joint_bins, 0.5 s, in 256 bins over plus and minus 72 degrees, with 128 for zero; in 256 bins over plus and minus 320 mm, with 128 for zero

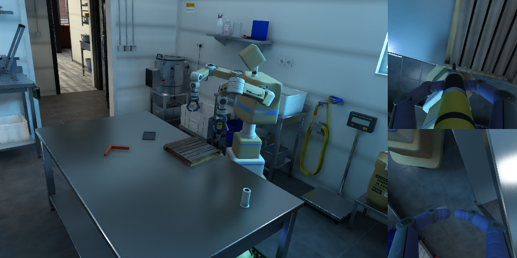R joints 101 45 -107 99 -79 5 138, 401 -332 122, 1 0 -100, 100 9 1, 6, tips 0 -12 130, 0 11 130. L joints 115 31 -114 132 -70 8 -35, 296 229 154, -1 3 -100, 74 -67 -3, 23, tips 0 22 130, 0 -18 130. Torso joints 483. Base. Camera 769 1984 894, -15 -92 -37, -99 14 7

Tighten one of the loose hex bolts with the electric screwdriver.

128 128 128 128 128 128 128 12 128 128 128 128 128 128 128 128 128 128 128 128 128 18 128 128 128 128 128 128 128 128 128 128
